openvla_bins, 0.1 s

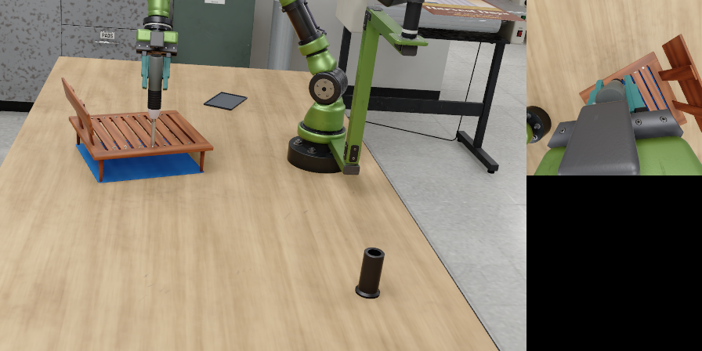R -254 -214 1705, -4 100 -5, -99 -5 -14, 36. Camera 748, 10 -91 -40

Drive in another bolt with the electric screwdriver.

128 126 128 128 128 128 72
